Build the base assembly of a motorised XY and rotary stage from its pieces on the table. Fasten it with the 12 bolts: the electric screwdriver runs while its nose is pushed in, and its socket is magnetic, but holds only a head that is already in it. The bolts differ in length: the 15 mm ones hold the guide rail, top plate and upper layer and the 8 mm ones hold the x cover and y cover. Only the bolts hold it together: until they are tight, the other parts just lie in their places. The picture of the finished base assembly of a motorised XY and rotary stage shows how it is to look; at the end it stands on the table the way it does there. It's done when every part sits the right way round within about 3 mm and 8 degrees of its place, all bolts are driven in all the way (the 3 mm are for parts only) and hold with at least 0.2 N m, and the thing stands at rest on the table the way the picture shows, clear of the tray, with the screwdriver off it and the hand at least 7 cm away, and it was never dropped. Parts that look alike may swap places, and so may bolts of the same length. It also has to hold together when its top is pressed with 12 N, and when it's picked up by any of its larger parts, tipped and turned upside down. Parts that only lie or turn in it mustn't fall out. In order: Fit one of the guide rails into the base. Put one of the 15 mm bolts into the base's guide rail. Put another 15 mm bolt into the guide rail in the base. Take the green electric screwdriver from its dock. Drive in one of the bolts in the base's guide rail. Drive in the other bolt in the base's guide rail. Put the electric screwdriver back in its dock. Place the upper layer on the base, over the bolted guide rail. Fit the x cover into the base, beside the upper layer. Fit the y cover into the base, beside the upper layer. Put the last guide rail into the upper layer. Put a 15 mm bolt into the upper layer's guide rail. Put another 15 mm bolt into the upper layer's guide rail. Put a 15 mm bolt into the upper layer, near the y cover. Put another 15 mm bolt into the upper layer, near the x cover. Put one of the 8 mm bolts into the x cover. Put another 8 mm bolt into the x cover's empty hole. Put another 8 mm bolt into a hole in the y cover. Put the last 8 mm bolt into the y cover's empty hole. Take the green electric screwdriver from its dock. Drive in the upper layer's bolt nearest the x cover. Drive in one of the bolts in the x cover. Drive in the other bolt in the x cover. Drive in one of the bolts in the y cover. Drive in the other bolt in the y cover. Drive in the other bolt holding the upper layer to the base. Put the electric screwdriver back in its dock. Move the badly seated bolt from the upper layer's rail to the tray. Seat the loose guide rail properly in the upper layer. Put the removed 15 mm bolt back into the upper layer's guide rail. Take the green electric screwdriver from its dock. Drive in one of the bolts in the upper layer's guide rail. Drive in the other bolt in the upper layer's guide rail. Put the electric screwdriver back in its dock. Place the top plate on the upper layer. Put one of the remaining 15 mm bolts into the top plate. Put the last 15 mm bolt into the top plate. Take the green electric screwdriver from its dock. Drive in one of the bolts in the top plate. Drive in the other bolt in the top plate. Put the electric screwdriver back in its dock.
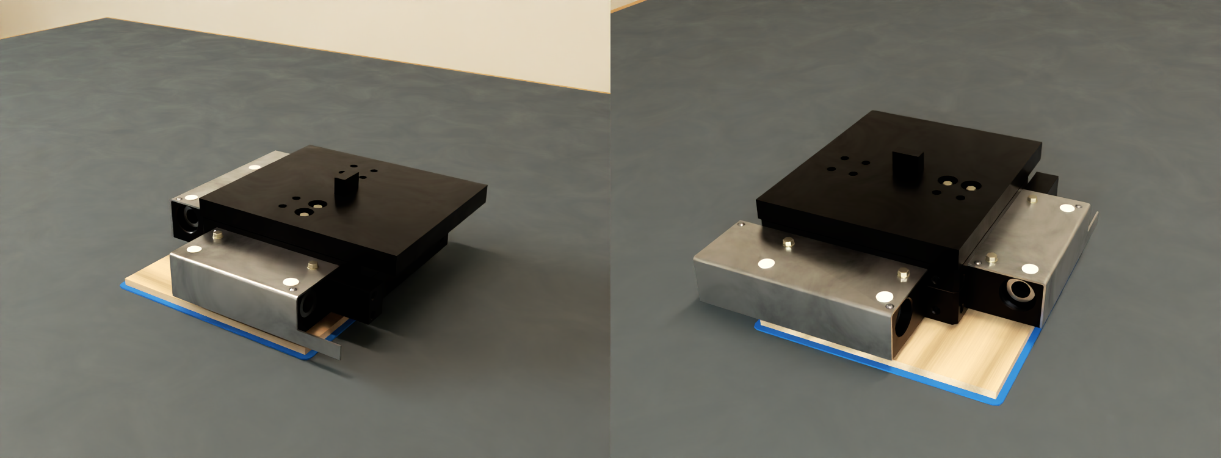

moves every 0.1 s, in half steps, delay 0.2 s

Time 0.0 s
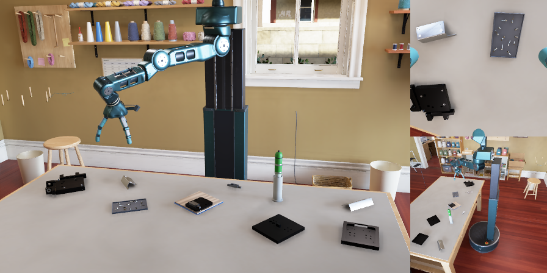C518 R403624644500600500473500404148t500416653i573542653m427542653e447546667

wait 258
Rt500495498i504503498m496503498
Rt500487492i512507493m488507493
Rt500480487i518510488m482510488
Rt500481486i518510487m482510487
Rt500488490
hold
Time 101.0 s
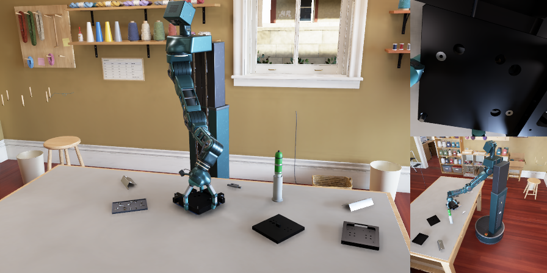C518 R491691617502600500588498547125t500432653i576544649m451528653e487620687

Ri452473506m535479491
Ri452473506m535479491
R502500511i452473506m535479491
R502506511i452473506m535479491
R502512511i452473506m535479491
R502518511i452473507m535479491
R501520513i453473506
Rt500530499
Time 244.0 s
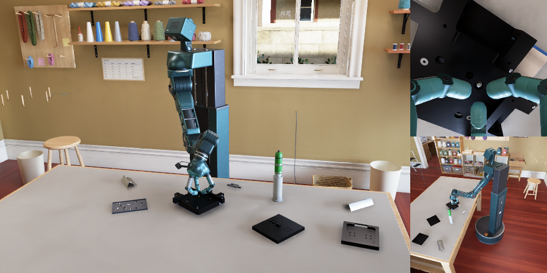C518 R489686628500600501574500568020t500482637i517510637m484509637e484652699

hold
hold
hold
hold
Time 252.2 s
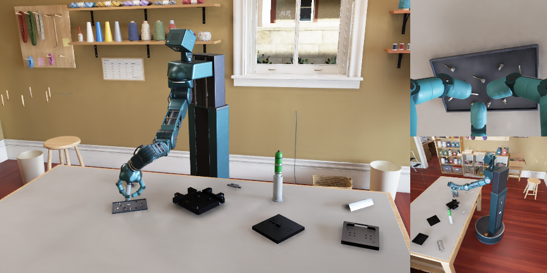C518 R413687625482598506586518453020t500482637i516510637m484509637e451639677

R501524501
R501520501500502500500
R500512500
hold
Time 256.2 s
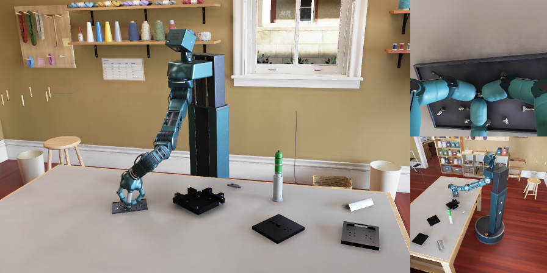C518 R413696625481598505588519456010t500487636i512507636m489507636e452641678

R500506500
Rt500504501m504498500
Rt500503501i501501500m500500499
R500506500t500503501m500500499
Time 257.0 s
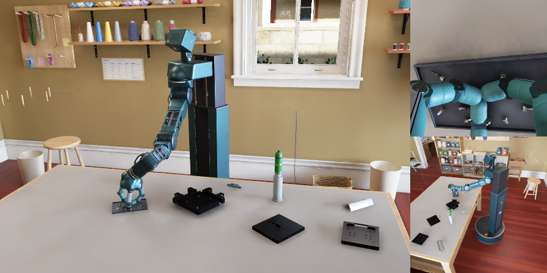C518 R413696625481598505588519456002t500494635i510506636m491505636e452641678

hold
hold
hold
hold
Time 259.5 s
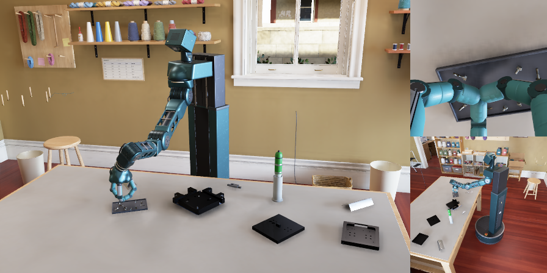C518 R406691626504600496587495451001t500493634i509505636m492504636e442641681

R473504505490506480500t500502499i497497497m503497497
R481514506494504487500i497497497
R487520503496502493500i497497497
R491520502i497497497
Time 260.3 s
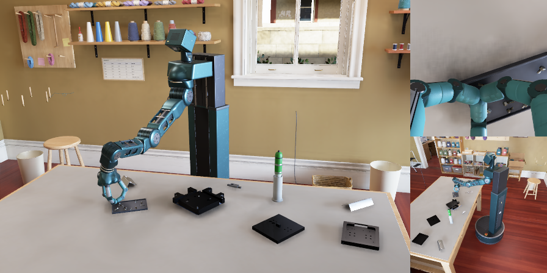C518 R398695627522597486581474448001t500493634i509505636m492504636e430638684

R496500504i497497497m503497497
R494498502i497497497m503497497
R496496501i497497497m503497497
R496496501502500506500i497497497m503497497
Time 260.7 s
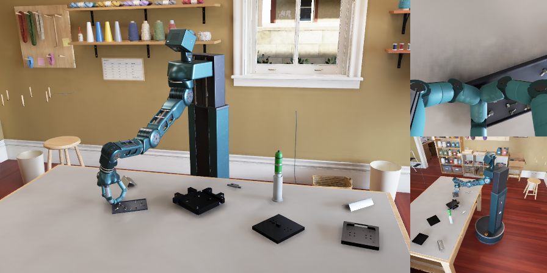C518 R398695628522597486581474448001t500493634i509505636m492504636e430638685

R499494501506500510500i497497497
R499494501509500513500i497497497
R499496501509500513500i497497498m503497498
R496498501509500513500i497497498m503497498
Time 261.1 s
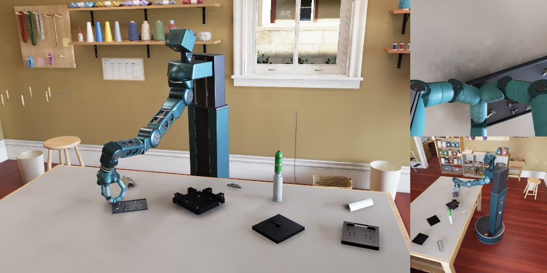C518 R397694628518598489582479447001t500493635i509505636m492504636e431638684

R497498503510500515500i497497498m503497498
R497498503509500516500i497497498m503497498
R496498504509500516500i497497498m502497498
R496500504508500512500t500502499i496498497m504498497
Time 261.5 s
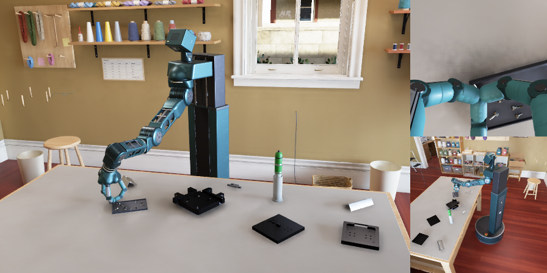C518 R396693629508600496584491446001t500492635i509505636m492504636e433636682

R496500504505500506500
R496500504503500503500
hold
hold
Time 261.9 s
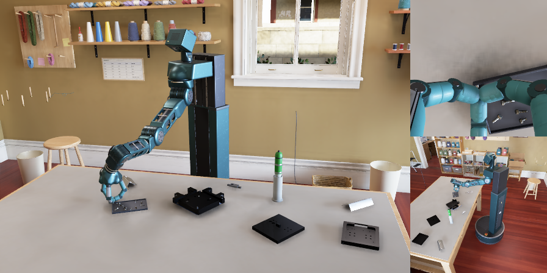C518 R395693629500600500584500446001t500492636i508505636m493504636e435635681

hold
Rt500502498
Ri497498498m503498498
Ri498499499m502499499
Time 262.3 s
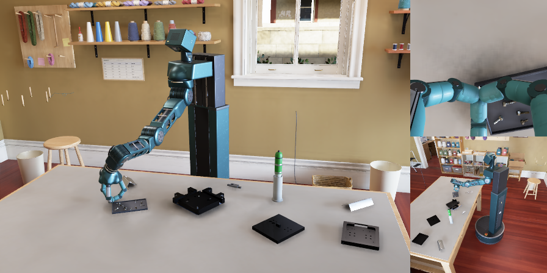C518 R395693630500600500584500446001t500492636i508505636m493504636e435635681

Rt500501498
Rt500501499i499499500m501499500
hold
Rt500501499
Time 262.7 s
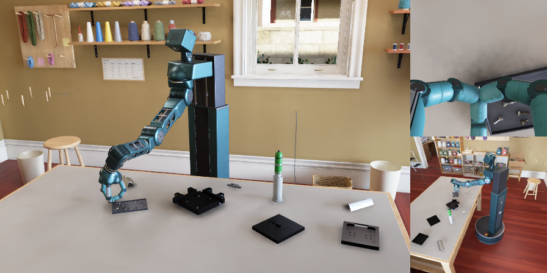C518 R395693630500600500584500446001t500492636i508505636m493504636e435635681

Ri500499500m500499500
Rt500500499
Rt500499500i501500500m499500500
Ri501501500m499501500
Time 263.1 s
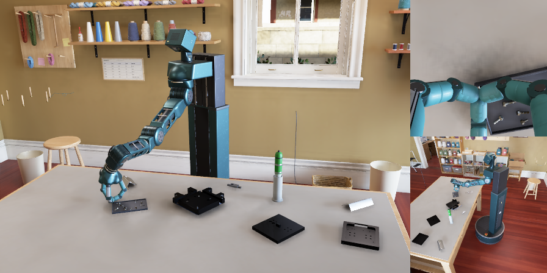C518 R395693630500600500584500446001t500492636i508505636m493504636e435635681

hold
Rt500499500i501501500m499501500
Rt500498500m498501500
hold
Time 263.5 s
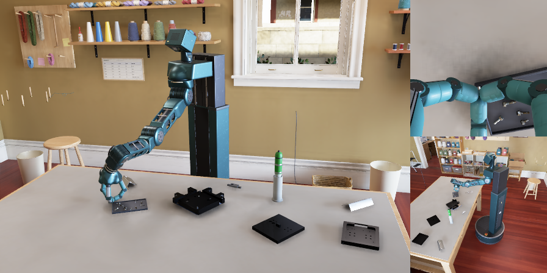C518 R395693630500600500584500446003t500491636i509505636m492505636e435635681

hold
hold
hold
hold
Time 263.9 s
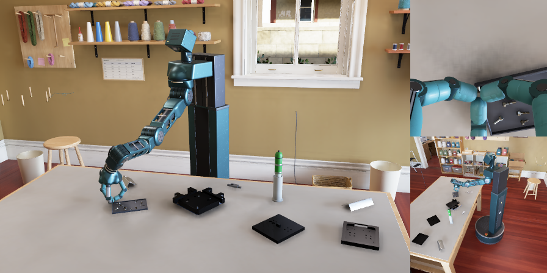C518 R395693630500600500584500446006t500489636i510506636m490506636e435635681

Rm500500501
Ri500500501
R500502500t500499500
R500504500
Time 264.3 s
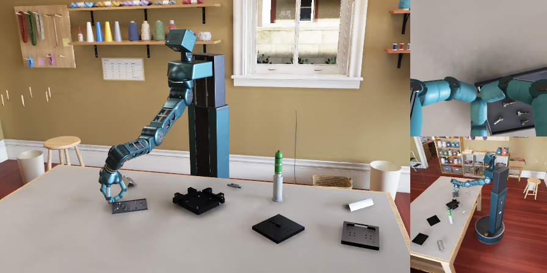C518 R395693630500600500584500446006t500489636i510506636m490506636e435635681

hold
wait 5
Ri499499500m501500500
Rt500505500i495497500m504497500
hold
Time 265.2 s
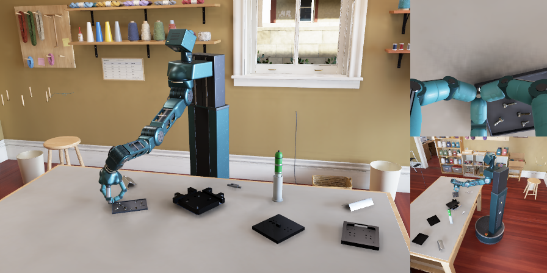C518 R395694630500600500584500446006t500488636i510506637m490506637e435635681

Rt500505500i498499499m505497499
Rt500500498i497498497m503498497
Rt500502497i495497495m505497495
hold
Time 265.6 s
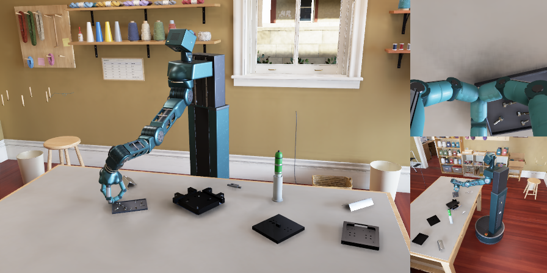C518 R395693630500600500584500446001t500491637i508504638m492505638e435635681

Rm504498497
Rt500501499
R500500500
R500498500
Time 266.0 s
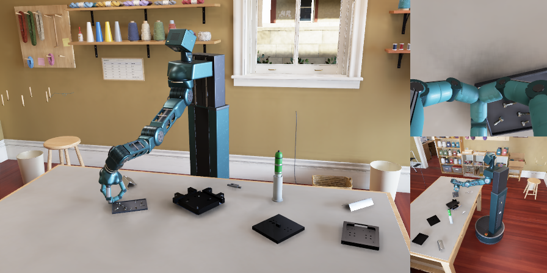C518 R395694630500600500584500446001t500491635i508504637m493504636e435635681

R501494499
R504490499t500502500
R504486499
R503486497t500502499
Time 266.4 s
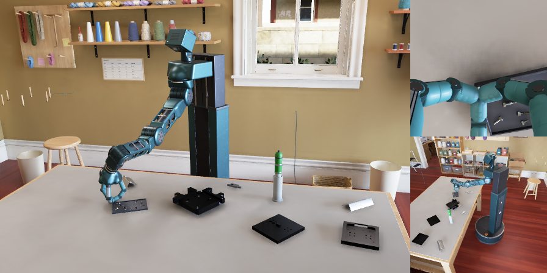C518 R395693630500600500584500446001t500491635i507504637m493504636e435635681

R503490497m505497497
Ri494497497
R500500500t500502499
hold
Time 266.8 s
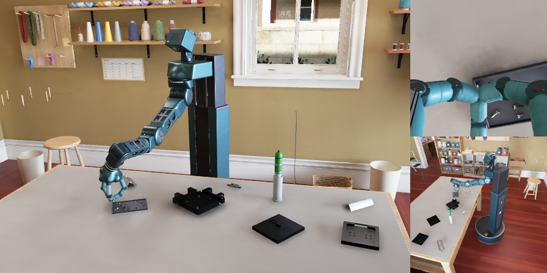C518 R395690629500600500584500446001t500491636i507504637m493504637e436634680

hold
Rt500503498m505497496
hold
hold
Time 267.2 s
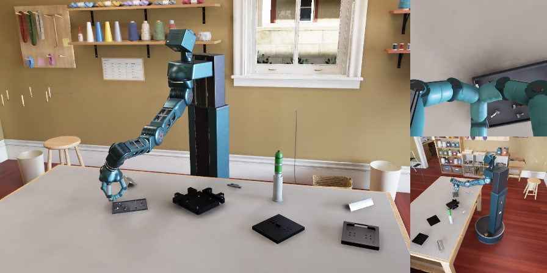C518 R395691629500600500584500446000t500491636i507504637m493504637e436634680

hold
hold
R500492500
R500474500t500502499m504497497
R495450497497500503500i495497497m504498497
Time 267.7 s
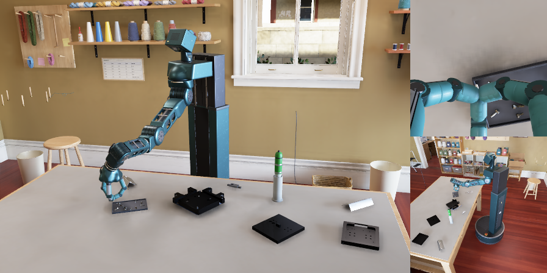C518 R395690629500600500584500446000t500492636i507504637m493504637e436634680

R488426492494498505500t500501499i496498497
R479412489490496506500m503498497
R473402484487494509500
R468400483484494512500i496498498m503498498
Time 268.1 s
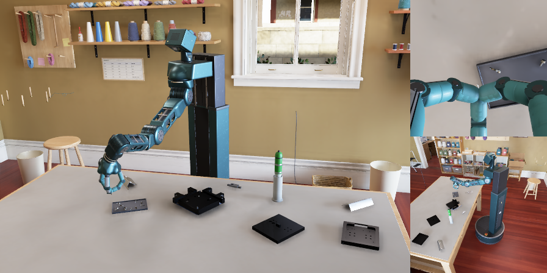C518 R394679628498600497585500447000t500492636i507504637m493504637e435633680

R468400483485494513500
R468402483485494513500
R470400481485494513500
R470402481484494512500
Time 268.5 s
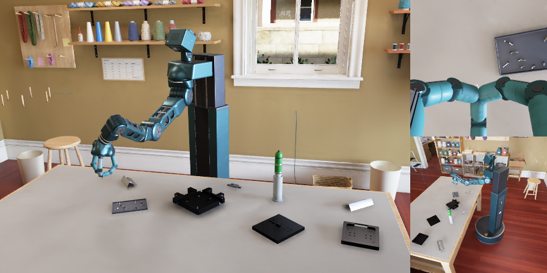C518 R387659624490599486587502450000t500491636i507504637m493504637e433628679

R470408481484494512500
R474420483487496509500
R481440488491498508500t500501500
R488462492494498505500
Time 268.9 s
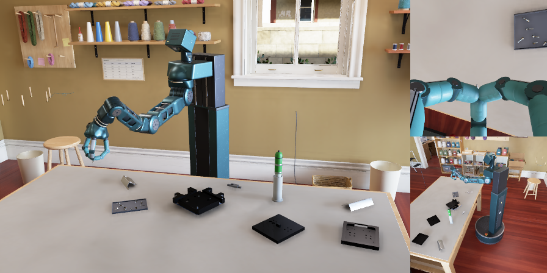C518 R381639620483595475589504454000t500491636i507504637m493504637e431619678

R495484497i497498498
Rt500501499
hold
hold
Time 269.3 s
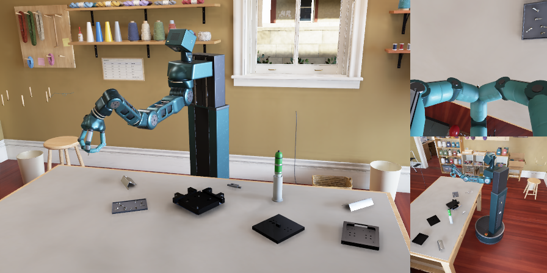C518 R378632618480594472589505454000t500491637i507504637m493504637e430614677

Rm502499498
R503500497 B500500503
R510500494499498501500 B500500511
R527500482499494501500 B500500524
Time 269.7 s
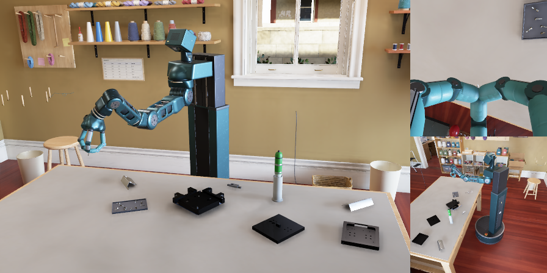C518 R379632618480594471589505454000t500491637i507504637m493504637e430614677

R546500471500492500500 B500500537
R560498466500490500500 B500500548
R562498469500490500500 B500500557
R558500475500490500500 B500500565
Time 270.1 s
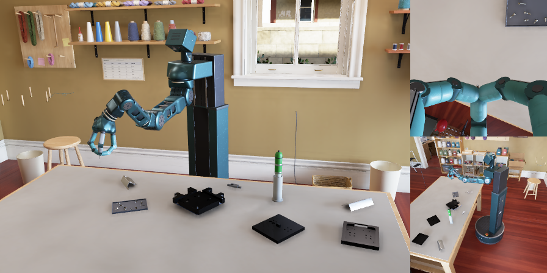C518 R397632607484594469594505465000t500491637i507504637m493504637e438614673

R552500480500490500500 B500500572
R547500486500492500500 B500500578
R540500490500494500500 B500500582
R531500497500496500500 B500500583
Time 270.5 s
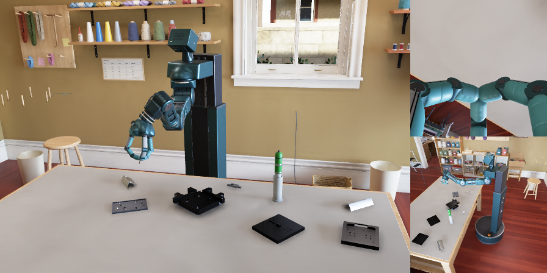C518 R441632591492594466599505491000t500491637i507504637m493504637e463613666

R519500499500496500500 B500500583
B500500581
R496498501500500500500 B500500578
R486498501500502500500 B500500572
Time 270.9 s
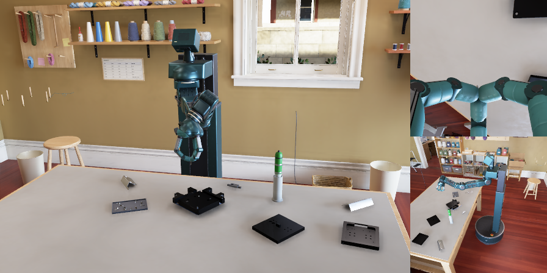C518 R489632587501594465598505517000t500491637i507504637m493504637e490613665

R473498498500504500500 B500500564
R461500493500506500500 B500500555
R452500490500508500500 B500500545
R444502486500508500500 B500500534
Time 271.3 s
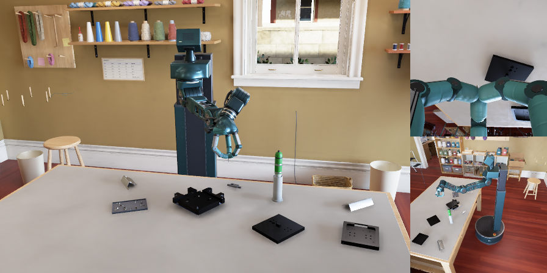C518 R522632592507594466594505535000t500491637i507504637m493504637e510613669

R438500484500510498500 B500500522
R433500483500512498500
R433500484500512500500
R443500488500508500500
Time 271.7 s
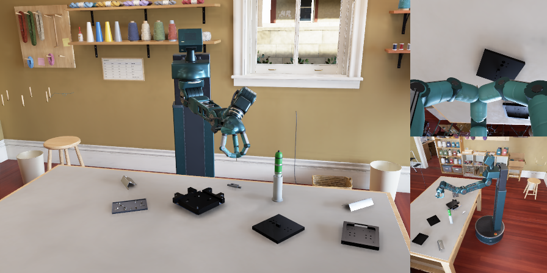C518 R526632593509594466593505537000t500491637i507504637m493504637e515613670

R462500494500506500500
R484500497
R496500500
R500498500
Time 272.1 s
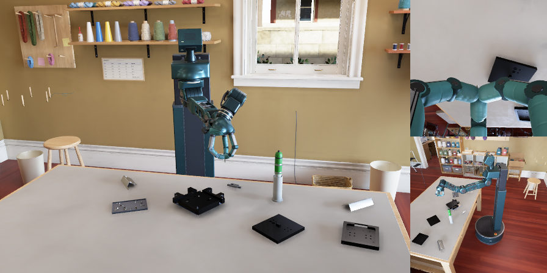C518 R515632590507594466595505531000t500491637i507504637m493504637e510614668

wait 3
R500500500
Rm502498499
Rm502498499
Rm502498499
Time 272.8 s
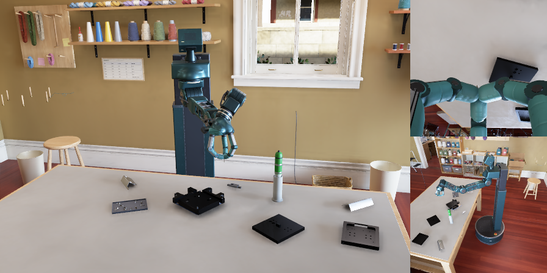C518 R515632590506594466595505531000t500491637i507504637m493504637e509614668

Rt500502498
hold
Rm502498498
Rm502498499
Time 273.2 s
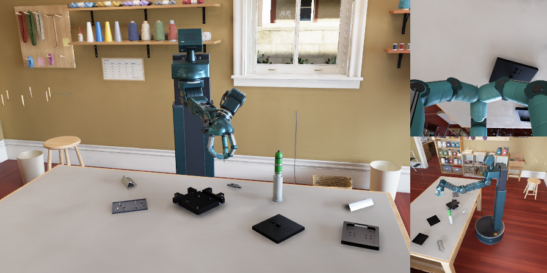C518 R515632590506594466595505531000t500491637i507504637m493504637e509614668

Rm502498499
R495510508502498500500m501498499
R491524517506492502500i498498499m501498499
R482546529512486505500m501498499
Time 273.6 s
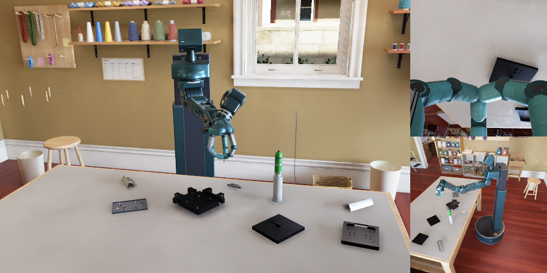C518 R515632590506594466595505531000t500491636i507504637m493504637e509614668

R475564539516482507500m501498499
R471576546518480507500m501498498
R469582550518478507500m502498498
R468582554520476507500m502498498
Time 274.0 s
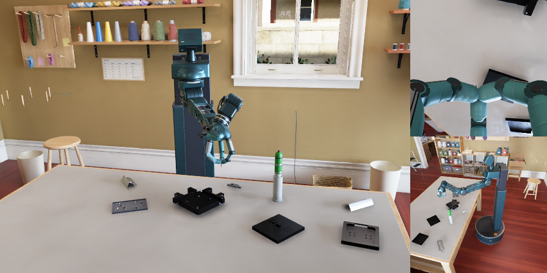C518 R512640596506596473592505539000t500491636i507504637m493504637e507624669

R468582554520476507500m502498499
R468582554520478507500m502498499
R466582554519478509500m502498499
R473576546518480507500m502498498
